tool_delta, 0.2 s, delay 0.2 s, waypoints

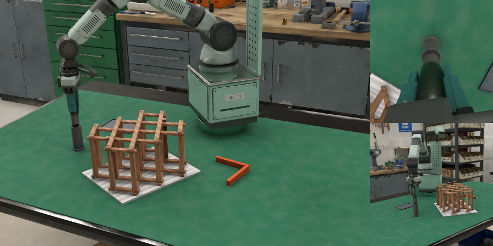R -434 723 1864, -1 100 -1, 4 1 100, 34. Camera 896, -1 40 92, 100 3 0

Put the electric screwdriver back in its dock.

R500500500499500500522
